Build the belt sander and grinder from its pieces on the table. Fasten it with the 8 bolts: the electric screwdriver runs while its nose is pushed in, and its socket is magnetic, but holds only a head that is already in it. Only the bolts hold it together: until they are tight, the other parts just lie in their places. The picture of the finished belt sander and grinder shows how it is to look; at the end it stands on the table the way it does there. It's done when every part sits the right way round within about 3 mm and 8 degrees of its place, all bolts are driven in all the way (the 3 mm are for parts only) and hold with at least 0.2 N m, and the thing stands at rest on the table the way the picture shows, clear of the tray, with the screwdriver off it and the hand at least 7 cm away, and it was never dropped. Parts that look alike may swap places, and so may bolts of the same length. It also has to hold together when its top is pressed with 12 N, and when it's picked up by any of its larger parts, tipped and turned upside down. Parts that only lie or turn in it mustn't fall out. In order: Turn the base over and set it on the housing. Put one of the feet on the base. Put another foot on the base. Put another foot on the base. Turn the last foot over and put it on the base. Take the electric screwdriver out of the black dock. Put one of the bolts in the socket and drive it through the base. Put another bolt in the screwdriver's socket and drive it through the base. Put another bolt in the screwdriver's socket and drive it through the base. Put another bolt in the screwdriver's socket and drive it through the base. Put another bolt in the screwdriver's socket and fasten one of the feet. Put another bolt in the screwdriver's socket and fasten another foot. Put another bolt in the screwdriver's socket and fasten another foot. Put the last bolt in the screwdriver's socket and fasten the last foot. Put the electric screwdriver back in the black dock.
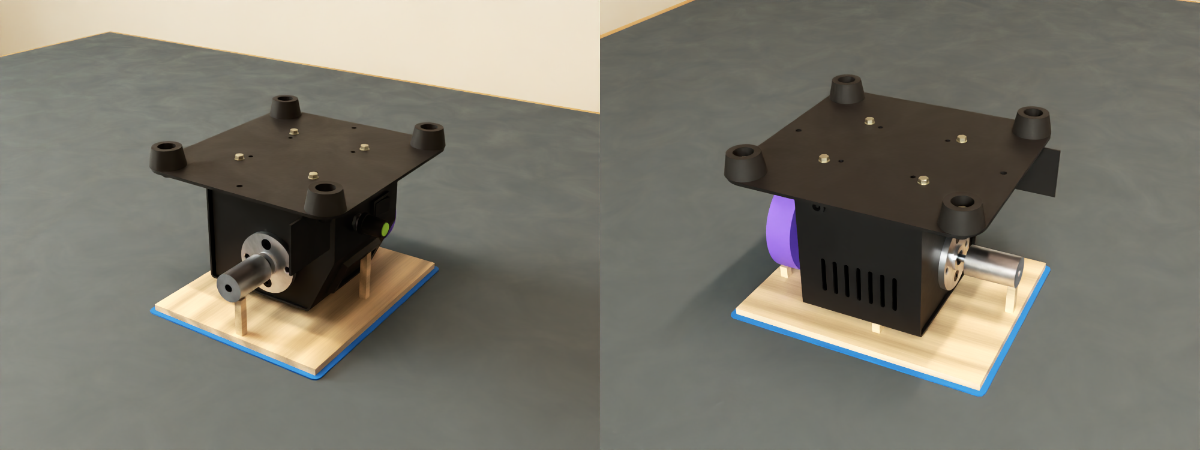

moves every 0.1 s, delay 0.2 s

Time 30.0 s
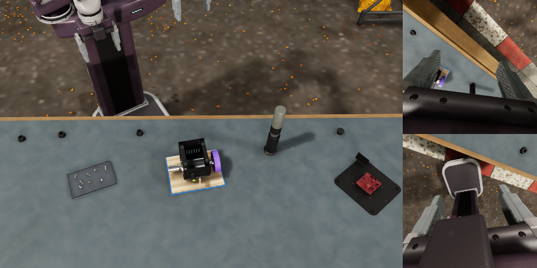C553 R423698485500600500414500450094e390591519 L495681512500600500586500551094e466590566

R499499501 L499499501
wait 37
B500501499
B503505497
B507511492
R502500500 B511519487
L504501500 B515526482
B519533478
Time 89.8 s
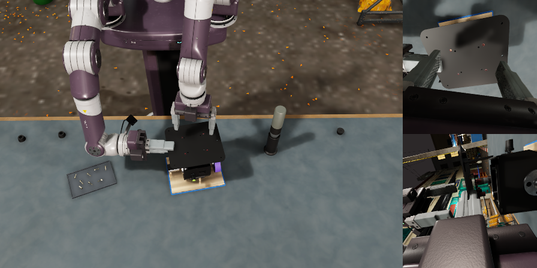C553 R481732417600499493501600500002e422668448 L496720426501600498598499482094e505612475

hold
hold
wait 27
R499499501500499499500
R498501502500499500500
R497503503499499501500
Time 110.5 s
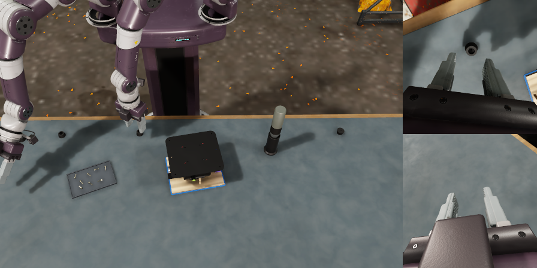C553 R340748401461561431412497547046e380649464 L444760458501600500587499451046e465640479

R491511554528499492500
R499512557526502486500
R505511556524504482500
R508510554522506480500
R508509550519506482500
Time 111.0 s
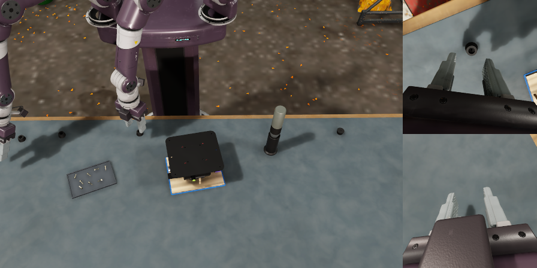C553 R333755428471590467411486543046e373642471 L444760458501600500587499451046e465639479

R509507542516506484500
R510506531513505487500
R509504521509503491500
R506502512505501495500
hold
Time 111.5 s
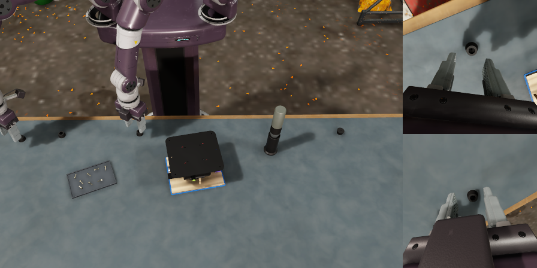C553 R338759450497600497413499549046e367642476 L444760458501600500587499451046e465639479

hold
hold
hold
R501499501
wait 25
L501500501500500500490
L503507502
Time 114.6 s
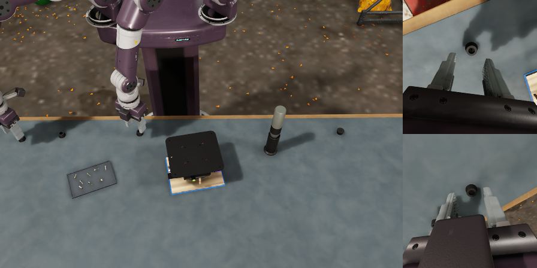C553 R339760452500600500413500549046e366643476 L444760458501600500587499451046e465639479

L505515504
L505518504
L503516503
L503513503
L501510502
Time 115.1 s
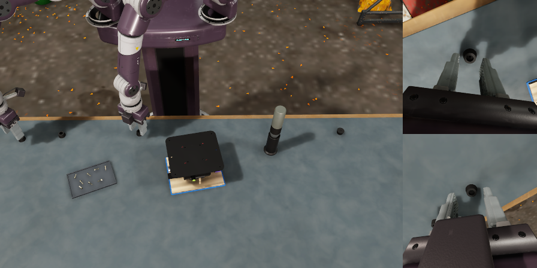C553 R339760452500600500413500549046e366643476 L445766459501600500587499451036e464644478

L501506501
hold
hold
L501499501500500500484
hold
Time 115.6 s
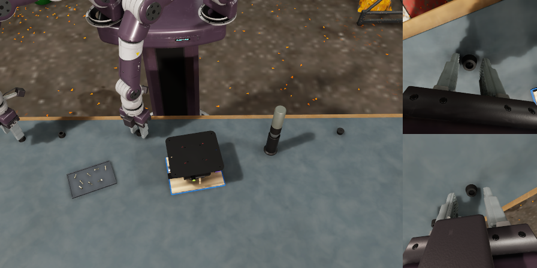C553 R338760452500600500413500549046e366643476 L445770460501600500587499451036e463648478

hold
L501499501
L501498501
L501490501500500501495
L502479500
L506467496500498500500
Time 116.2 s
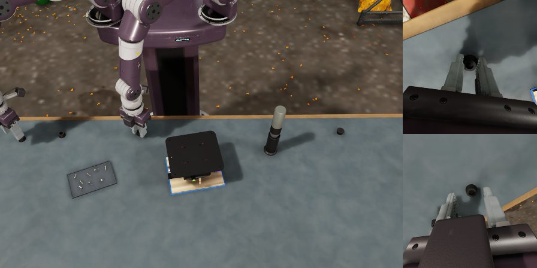C553 R338760452500600500413500549046e366643476 L445770460501600500587499451023e463648478

L512458492500495499500
L516456488500494499500
L519457485501493499500
L521458484501493499500
L523459484500493500500
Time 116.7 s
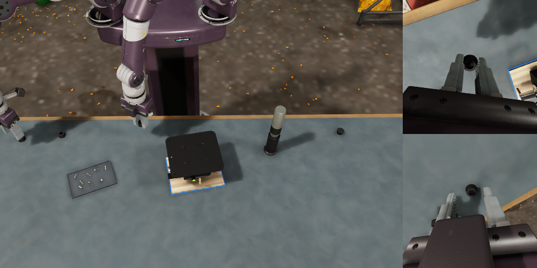C553 R339760452500600500413500549046e366643476 L451750456500600500590500457023e470632479

L528469480500493500500
L534481474500492499500
L538491470500492499500
L540496470500493499500
L540499470500493499500
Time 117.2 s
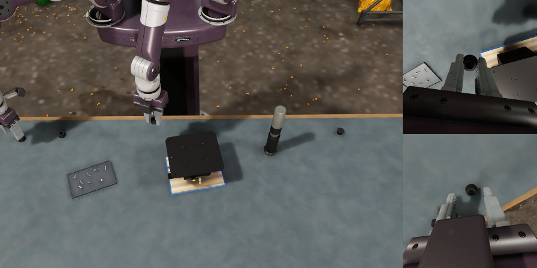C553 R339760452500600500413500549046e366643476 L466734444500600500595500470023e484619477

L540499469499493499500
L541499469499493499500
L542499469499493499500
L541499469499493499500
L539500469499493500500
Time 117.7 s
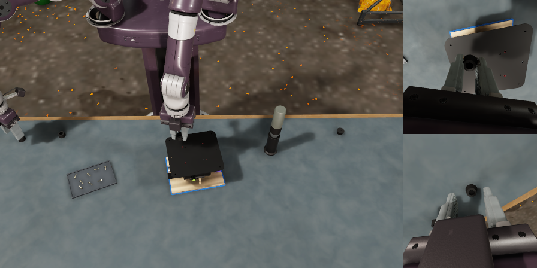C553 R339760452500600500413500549046e366643476 L487734427500600501599500483023e497621469

L539501470499493500500
L540500470499493499500
L536499473499494499500
L530499477499494500500
L522503484499496500500
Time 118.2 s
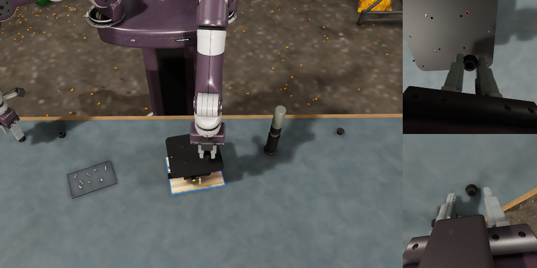C553 R339760452500600500413500549046e366643476 L508734411500600501600500496023e510627461

L513508492500498499500
L506511496
L502512499
L501509500
hold
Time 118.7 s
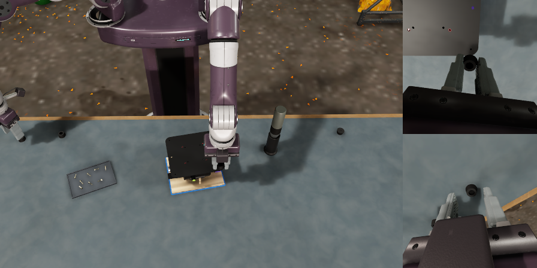C553 R338760452500600500413500549046e366643476 L516738404501600501600499501023e516634457

hold
hold
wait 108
L501500502
L501501504
L501501505
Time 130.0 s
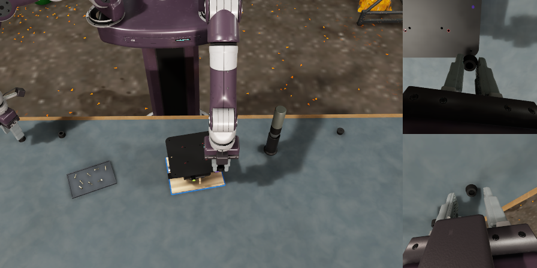C553 R339760452500600500413500549046e366643476 L516739404501600501600499501023e516636456

L501501505
L501501506
L501502506
L501503505
L501503504
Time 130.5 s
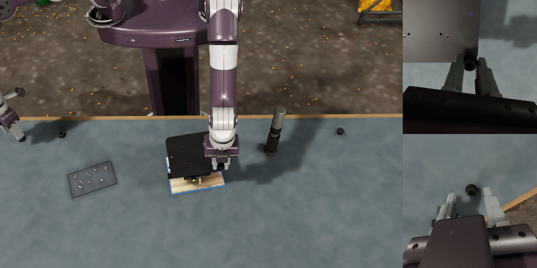C553 R339760452500600500413500549046e366643476 L516740406501600501600499501023e516635456

L501503504
hold
L501501501
hold
L501500501
